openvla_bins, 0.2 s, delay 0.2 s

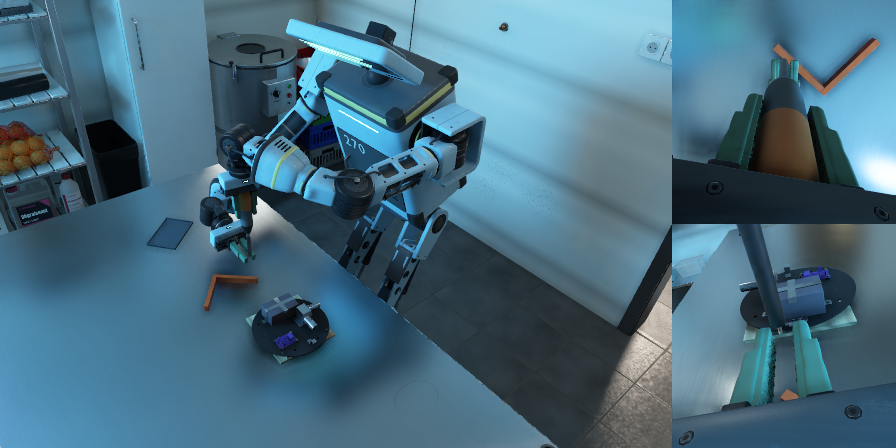R -252 93 1546, 61 63 -47, -77 35 -53, 15. L -242 -34 1444, -1 81 58, -88 26 -39, 34. Base. Camera 1113, 5 -80 -60

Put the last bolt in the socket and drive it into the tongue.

121 119 132 128 128 128 36 131 124 122 128 137 135 0 128 128 128
